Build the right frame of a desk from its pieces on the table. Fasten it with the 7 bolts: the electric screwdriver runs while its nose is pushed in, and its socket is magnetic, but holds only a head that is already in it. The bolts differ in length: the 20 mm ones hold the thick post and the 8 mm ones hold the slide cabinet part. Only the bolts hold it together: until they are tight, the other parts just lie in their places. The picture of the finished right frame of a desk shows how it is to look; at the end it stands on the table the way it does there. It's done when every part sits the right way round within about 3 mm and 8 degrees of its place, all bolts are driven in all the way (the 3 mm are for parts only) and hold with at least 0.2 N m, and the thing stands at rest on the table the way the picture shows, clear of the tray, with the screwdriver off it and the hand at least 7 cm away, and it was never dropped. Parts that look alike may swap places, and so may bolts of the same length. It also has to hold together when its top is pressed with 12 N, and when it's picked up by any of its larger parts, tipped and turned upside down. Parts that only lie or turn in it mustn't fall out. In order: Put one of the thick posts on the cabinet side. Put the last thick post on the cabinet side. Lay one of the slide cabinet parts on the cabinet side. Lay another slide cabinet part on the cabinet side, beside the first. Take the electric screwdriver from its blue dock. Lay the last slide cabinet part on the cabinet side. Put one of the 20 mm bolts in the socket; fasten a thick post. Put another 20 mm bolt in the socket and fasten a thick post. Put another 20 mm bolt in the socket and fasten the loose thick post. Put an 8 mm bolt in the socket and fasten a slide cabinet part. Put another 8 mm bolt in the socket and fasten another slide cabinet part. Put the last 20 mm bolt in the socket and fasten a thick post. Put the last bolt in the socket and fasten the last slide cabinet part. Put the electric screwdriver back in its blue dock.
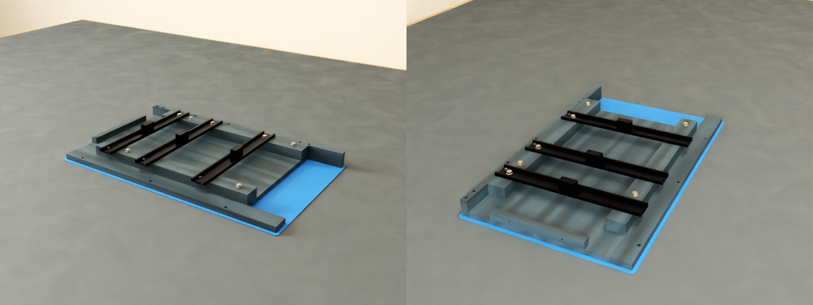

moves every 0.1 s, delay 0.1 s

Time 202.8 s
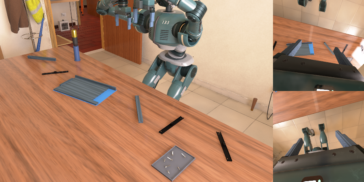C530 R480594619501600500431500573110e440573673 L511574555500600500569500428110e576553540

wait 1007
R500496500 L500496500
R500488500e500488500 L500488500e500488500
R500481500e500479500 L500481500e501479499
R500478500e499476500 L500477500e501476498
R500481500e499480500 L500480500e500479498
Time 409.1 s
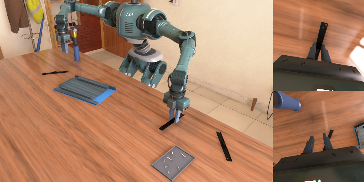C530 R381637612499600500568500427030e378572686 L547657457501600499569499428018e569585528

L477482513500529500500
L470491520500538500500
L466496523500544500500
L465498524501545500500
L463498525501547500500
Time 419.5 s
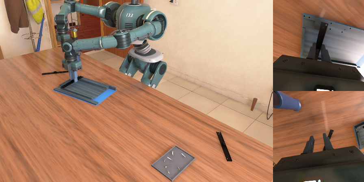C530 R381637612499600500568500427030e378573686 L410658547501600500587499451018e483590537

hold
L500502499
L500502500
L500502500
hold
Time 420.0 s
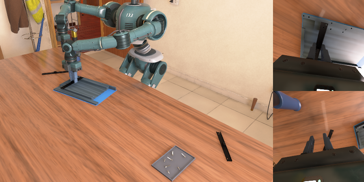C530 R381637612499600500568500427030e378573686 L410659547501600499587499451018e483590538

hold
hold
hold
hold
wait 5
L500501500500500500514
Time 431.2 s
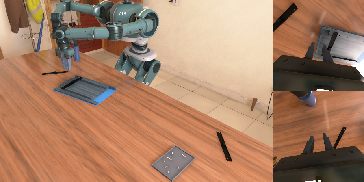C530 R367637628499600500568500427030e364573702 L396644562501600499587499452027e470583552

B500472500
B500476500
B500482500
B500489500
B500495500
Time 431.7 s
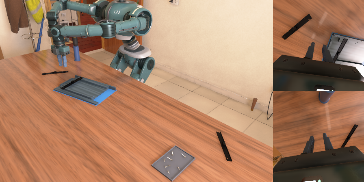C530 R359637637500600500568500427030e356573711 L388644571501600499587499452027e462583560

hold
hold
L500500500
hold
hold
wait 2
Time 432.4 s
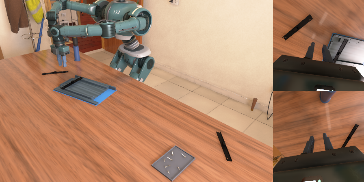C530 R359637637499600500568500427030e355573711 L388644571501600499587499452027e462583561

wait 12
L497501503500504500500
L492502507500510500509
L484505516500520500500
L477507524500529500500
L473508528500534500500
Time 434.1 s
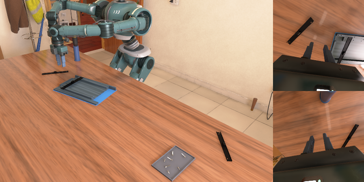C530 R359637637499600500568500427030e355573711 L383646576501600499574499433036e455585567

L471508528500536501500
L476507522501530501500
L484505515500520500500
L492502507500510500500
L497501503500504501500
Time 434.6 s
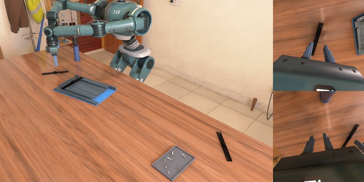C530 R359637637499600500568500427030e355573711 L371649588501600500531499405036e445587579

hold
hold
hold
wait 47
L500504500
L500509500
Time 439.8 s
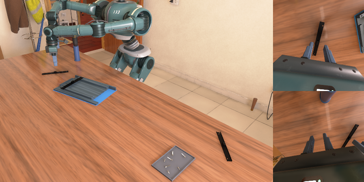C530 R359637637499600500568500427030e355573711 L371649588500600500530500405036e445588579

L500516500
L500521501
L500523502
L500523502
L500518501
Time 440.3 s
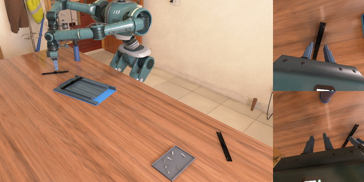C530 R359637637499600500568500427030e355573711 L371660589500600500530500405036e445594580

L501513500
L500507500
L500504500
hold
hold
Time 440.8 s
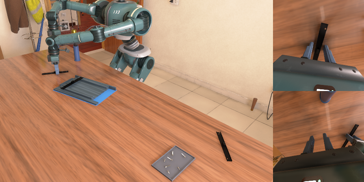C530 R359637637499600500568500427030e355573711 L371665589500600500530500405036e445596581

L500501500500500499464
hold
hold
hold
hold
hold
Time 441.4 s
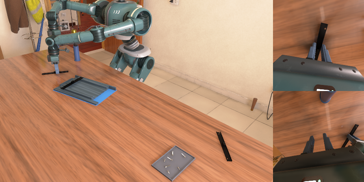C530 R359637637499600500568500427030e355573711 L371665589500600500530500405018e444596582

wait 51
L500500500
L500497499
L500490499
L500479499500498500500
L502472498500495500500
L506472493500487500500
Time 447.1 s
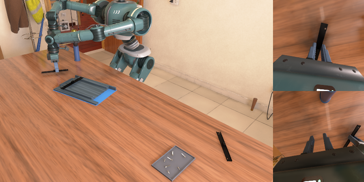C530 R359637637499600500568500427030e355573711 L371658589500600500532500405018e445591579

L510477489500477500500
L515484484500466500500
L519491480500459500500
L521496479501455500500
L520498478501452500500
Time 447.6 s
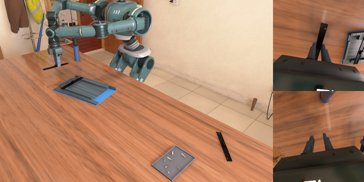C530 R359637637499600500568500427030e355573711 L379649580500600500579500438018e454586568

L520498477500452500500
L520498477500453500500
L521498476500452500500
L521498476500452500500
L521498476500453500500
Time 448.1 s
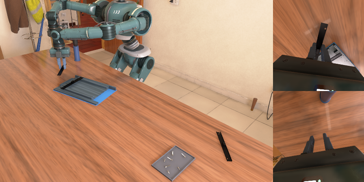C530 R359637637499600500568500427030e355573711 L389648567500600500597500525018e466585558

L521499476500452500500
L521499477500452500500e520495488
L520499478500453500500
L520499478500453500500
L521499477500453500500
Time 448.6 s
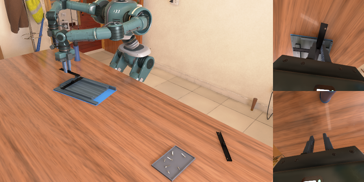C530 R359637637499600500568500427030e355572711 L401647554499600500540500592018e477583551

L521498477500453500500
L522498477500452500500
L521498477500453500500
L520499477500454500500
L519501478500455500500e516497496
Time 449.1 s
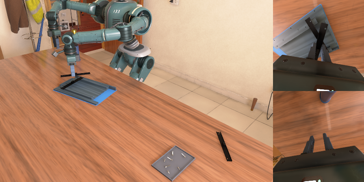C530 R359637637499600500568500427030e355572711 L413646540499600500453500588018e489583547

L517505481500460500500
L512510486500471500500
L507515490500482500500
L504518495500491500500
L501517498
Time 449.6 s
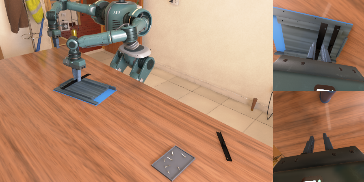C530 R359637637499600500568500427030e355573711 L420652532500600499413500549018e493585545

L500513500
L499508500
L499504500
hold
hold
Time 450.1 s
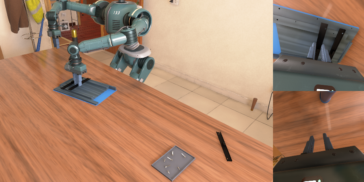C530 R359637637499600500568500427030e355573711 L420657532499600499412500548018e492587546

hold
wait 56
L501501501
L502502501
L502503501501500500500
L501504500
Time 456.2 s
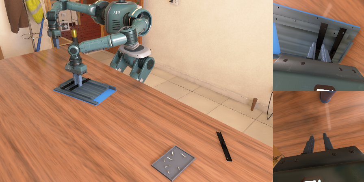C530 R359637637499600500568500427030e355573711 L420658532499600500412500548018e493587545

L501504500
L500503500
L500502500
L500502500
hold
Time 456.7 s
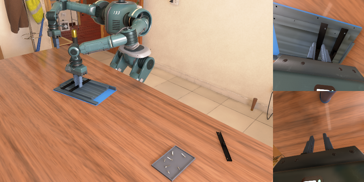C530 R359637637499600500568500427030e355573711 L420659532499600500412499548018e493588545

hold
hold
hold
hold
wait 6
L501501500500500500514
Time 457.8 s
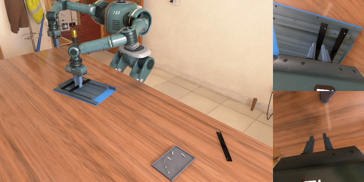C530 R359637637499600500568500427030e355573711 L420659532499600500412499548018e493588546

L501501500500500500509
hold
hold
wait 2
L499498500
L499495499
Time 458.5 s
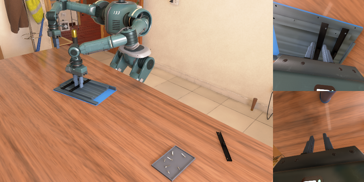C530 R359637637499600500568500427030e355573711 L420659532499600500412499548027e493588545

L500491499
L500488500
L500487500
L500489500
L500492500
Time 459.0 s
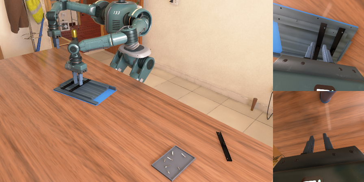C530 R359637637499600500568500427030e355573711 L420654532499600500412499548027e493586545

hold
hold
hold
hold
L500500500
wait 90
R501496501500503500500 L501494500
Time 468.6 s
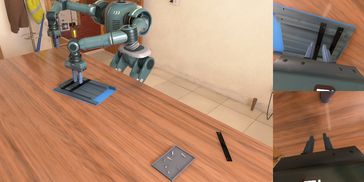C530 R359637637499600500568500427030e355573711 L420652532499600500412499548027e493585545

R503490502499506499538 L501486500
R507480504498511498500 L501481501
R511472506498518496500 L500481501
R515464507497523495500 L500487500
R518459508497526495500
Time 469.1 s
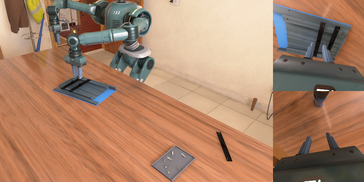C530 R364624639504600496546494411060e357570716 L421644532499600500412499548027e494582545

R518456509498528494500 L500499500
R517458509498528493500e507486514
R518464510498531492500
R520472511499533490500
R522482512500535488500
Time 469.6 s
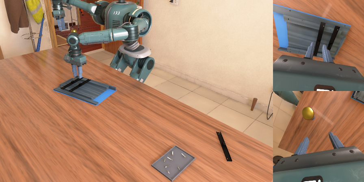C530 R375603644512598486489488401068e360564725 L421644532499600500412499548027e495582545

R524490513501538487500
R523496512501536487500
R520499509501532488500e506502518
R514500506502524491500
R509501504502516494500
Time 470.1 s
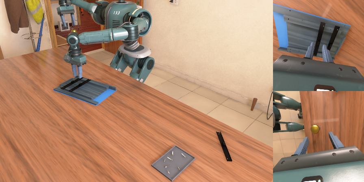C530 R386601649522595477432498426068e363565735 L421644532499600500412499548027e494582545

R505501502501508496500
hold
hold
hold
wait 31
R501503500
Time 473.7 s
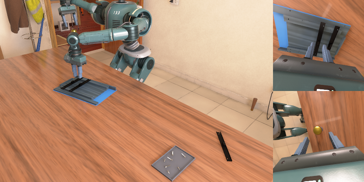C530 R387601650524594476427501431068e364566736 L421644532499600500412499548027e494582545

R501508499
R503515497
R505522495499500500500
R507528494
R507530493
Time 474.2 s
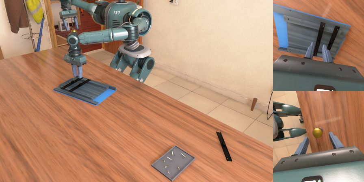C530 R389610648524594476427500431068e363569735 L421644532499600500412499548027e494582545

R507528493
R506524494
R505520496
R504516497
R503511498
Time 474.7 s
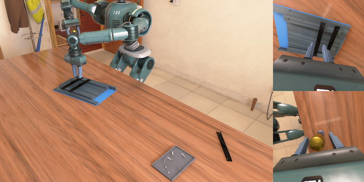C530 R392623645524594476427500431068e361571731 L421644532499600500412499548027e494582545

R502507499
R501503499
hold
hold
R500500500500500500460
R500500500500500500460
